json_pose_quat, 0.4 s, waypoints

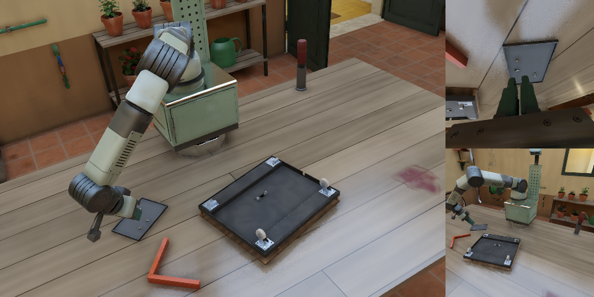R 308 -337 69, -36 41 -84, -75 -66 0, 10. Camera 1191 -469 869, -73 35 -58, 48 87 -9
{"arm": {"position": [0.308, -0.337, 0.069], "rotation": [0.115, -0.874, 0.394, 0.261], "gripper": 0.010}}

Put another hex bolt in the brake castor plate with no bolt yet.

{"arm": {"position": [0.305, -0.334, 0.022], "rotation": [0.169, -0.830, 0.369, 0.383]}}
